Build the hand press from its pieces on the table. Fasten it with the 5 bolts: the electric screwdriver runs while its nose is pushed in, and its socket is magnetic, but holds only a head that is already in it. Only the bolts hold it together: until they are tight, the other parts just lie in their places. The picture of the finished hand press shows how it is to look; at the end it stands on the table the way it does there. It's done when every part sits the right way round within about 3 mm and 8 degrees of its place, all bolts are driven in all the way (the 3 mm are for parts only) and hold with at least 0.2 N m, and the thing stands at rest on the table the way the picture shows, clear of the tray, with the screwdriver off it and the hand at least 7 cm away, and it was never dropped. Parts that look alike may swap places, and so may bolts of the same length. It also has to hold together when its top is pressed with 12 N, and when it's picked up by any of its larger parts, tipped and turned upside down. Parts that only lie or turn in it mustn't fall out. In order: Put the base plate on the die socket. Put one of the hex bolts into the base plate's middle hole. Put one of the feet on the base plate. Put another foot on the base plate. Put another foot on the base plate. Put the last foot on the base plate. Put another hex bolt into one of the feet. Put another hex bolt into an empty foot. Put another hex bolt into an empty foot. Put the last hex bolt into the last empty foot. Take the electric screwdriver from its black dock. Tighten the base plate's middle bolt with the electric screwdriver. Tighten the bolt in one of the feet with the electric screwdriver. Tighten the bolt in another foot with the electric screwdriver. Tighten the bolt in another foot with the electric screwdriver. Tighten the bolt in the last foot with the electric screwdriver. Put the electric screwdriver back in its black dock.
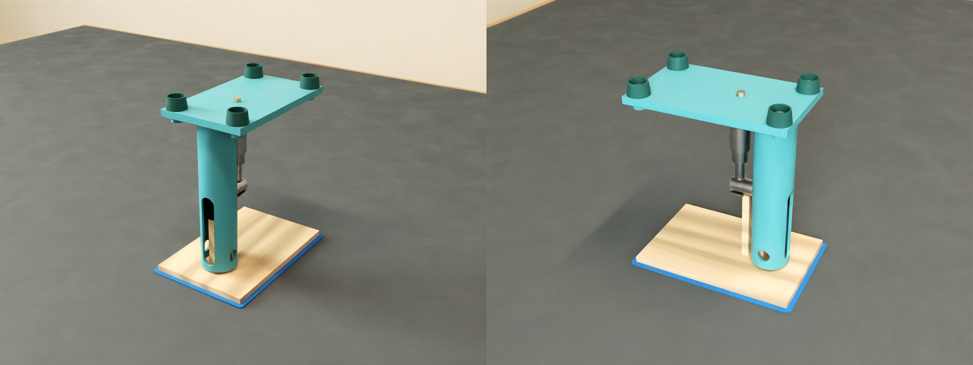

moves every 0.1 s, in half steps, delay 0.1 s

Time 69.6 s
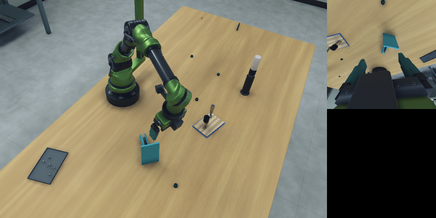C548 R508690399486596526422505438094e482625456

R480584470516528512500
R480582470518528514500
R481580472516526514500
R481578476516526512500
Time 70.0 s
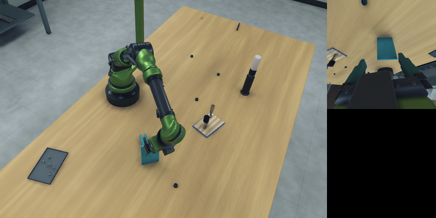C548 R503710392483589543409502459094e487642439

R480572484513522508500
R483564494509516507500
R488550503504510503500
R493534509
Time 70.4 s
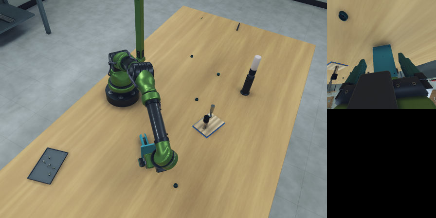C548 R499724390484584551404500471094e487652432

R497518508
hold
hold
hold
R500500500
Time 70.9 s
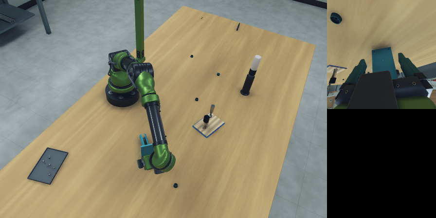C548 R499727391485585551404500471094e487652432

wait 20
R500502502
R499510506
R497518510
R496524515
R494530519
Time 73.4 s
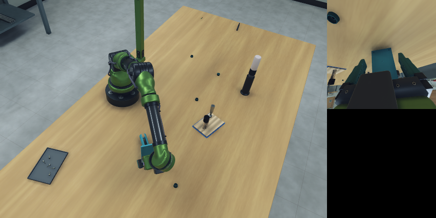C548 R499729393485584551404500471094e487651433

R494534519500502500500
R494530517
R496524515
R499516510
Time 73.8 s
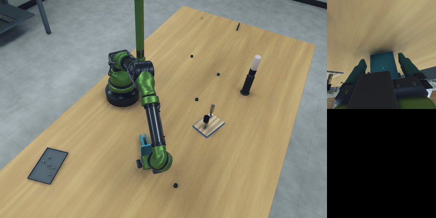C548 R497736397485584551404500472094e488650433

hold
hold
R498500500500500500460
R498500500500500500460
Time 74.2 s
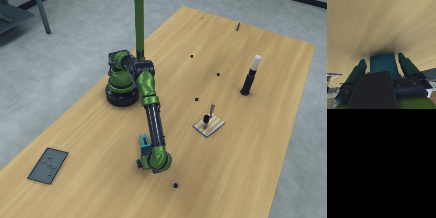C548 R497737398485584551404500472094e488650433

R500500500500500500460
R500498500500500500460
R500500500500500500460
R502500500500500500490
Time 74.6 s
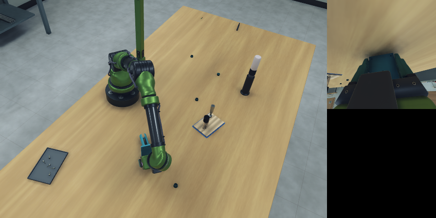C548 R497737398485584551404500472073e488650433

R502500500500500500490
R502500500500500500490
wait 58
R500496500
R502488500
R502474502498502500500
R509456505494504503500
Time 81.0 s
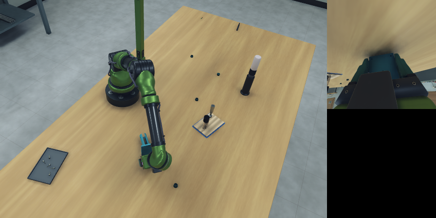C548 R497735398485585551404500472073e488648434

R517442510490508503500
R528440519483512506500
R533448524475514509500
R540458527471516510500
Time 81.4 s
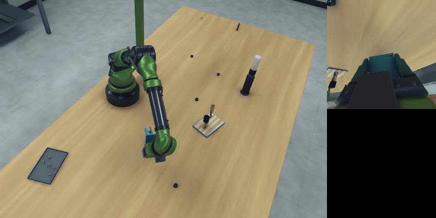C548 R503724402485591539402492480073e489636445

R542464529471518508500
R542466531471518510500
R540466531469518510500
R540464529469518510500
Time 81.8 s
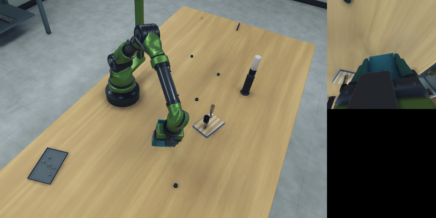C548 R512717408482597518402483497073e491626460

R540464529471518508500
R542462529471520508500
R542460531471520510500
R542460531471518510500
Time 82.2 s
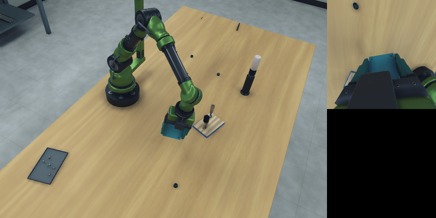C548 R521710415477597498404478515073e492620473

R540462529471518510500
R540464529471518508500
R540464529469520508500
R540462529469520510500
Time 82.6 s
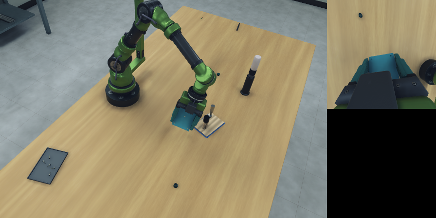C548 R529702421469593478408478534073e494619482

R540462529471518510500
R540462531471518508500
R542462531469518508500
R542462531469518510500
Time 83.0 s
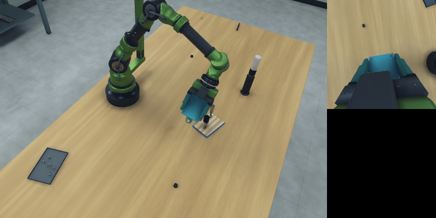C548 R538694427460583462416482551073e499621489

R540462533469518510500
R538460534469518508500
R536460534471518508500
R538466532471518510500
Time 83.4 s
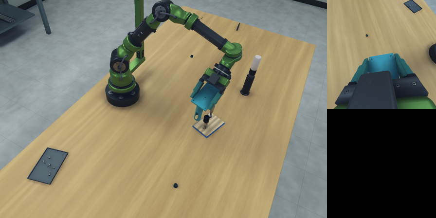C548 R546687434450571451423490564073e506625494

R540474531473516509500
R538492532479512507500
R534506528486508504500
R523514521
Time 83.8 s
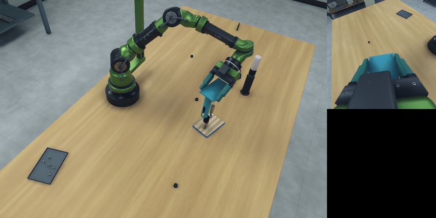C548 R555684442440558445432499573073e518636501

R514514512498500500500
R507508505
hold
hold
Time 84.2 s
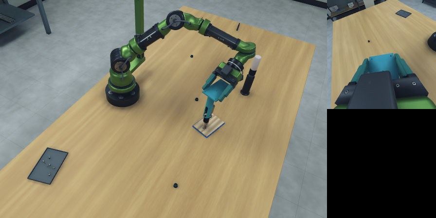C548 R556686443440557444432500573073e519638502

R500498500
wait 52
R502504502500500498500
R504510502
R502510502
R502508502
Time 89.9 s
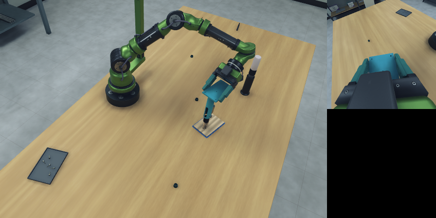C548 R557688443440557444432500573073e520638502

R502506502
R500504502
R500506500
hold
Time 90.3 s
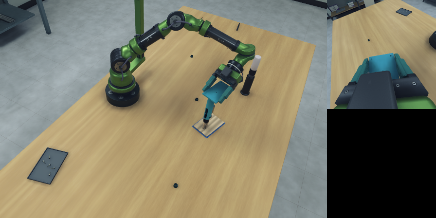C548 R557689444440557444432500573073e520639502

R500508500
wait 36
R500508498502500500500
R502510496504500500500
R496510500502500496500
R489512509495500491500
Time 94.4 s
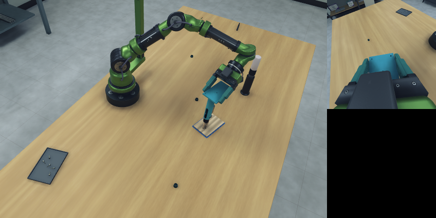C548 R557689443440558445432499573073e520639501

R495514505497502494500
R505516491509502505500
R503516494508500503500
R491518507495500493500
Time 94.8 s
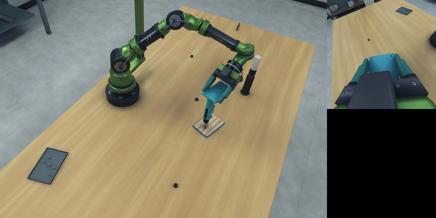C548 R557689443440558445432498573073e520639501

R493518507495500495500
R505516493509500505500
R503516496506500503500
R491514507495500493500
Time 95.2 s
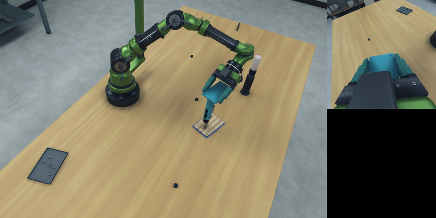C548 R557689443440558445432498573073e520639501

R493514505497500494500
R505516491509500505500
R503514494506502503500
R491514507493502493500
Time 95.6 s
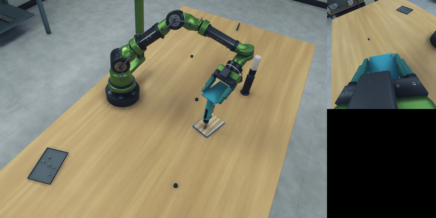C548 R557689442440559445432498573073e520639500

R493514505495500495500
R505514493507500505500
R503514496504500503500
R493512507493500493500
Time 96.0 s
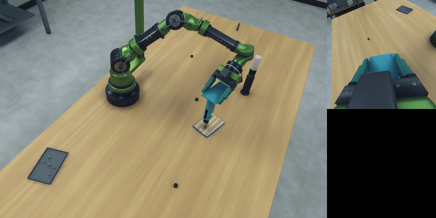C548 R557690443440559445432498573073e520639501

R495512505495500495500
R505512493507500505500
R505512495506500503500
R493512507495500493500
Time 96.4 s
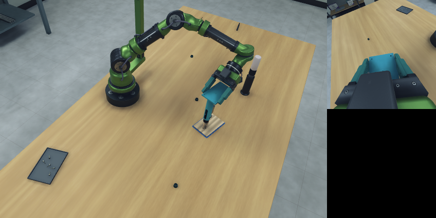C548 R557690443440558445432498573073e520639501

R495512507495500495500
R505510495507500505500
R503512496506502503500
R491512507495502493500
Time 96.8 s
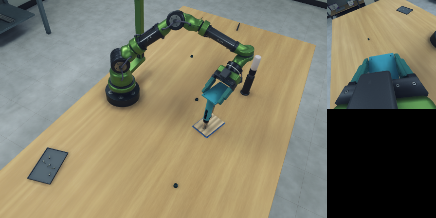C548 R557690443440558444431499573073e520639501

R493512507497500494500
R503510494507500505500
R502510496506500503500
R491510509495500493500
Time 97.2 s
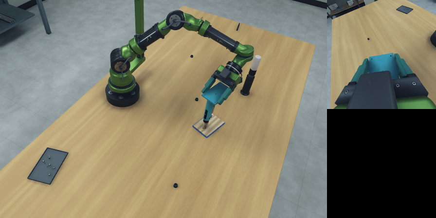C548 R557691443440558445432499573073e520639501

hold
R500510500502500502500
R504510498
R500510498504502502500
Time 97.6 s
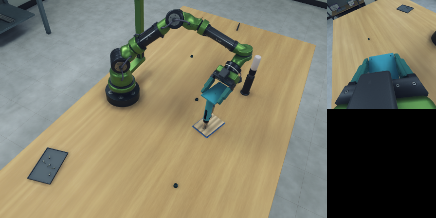C548 R556691443442558443431502573073e519638502

hold
R498510500
hold
hold
hold
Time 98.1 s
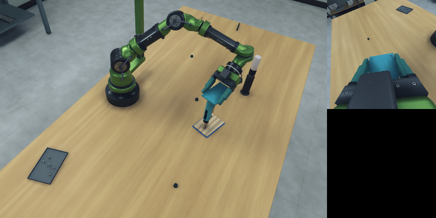C548 R557691443441558444432501573073e519638502

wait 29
R500508500502500500500
R502510498504500502500
R500510500
R493510507495500495500
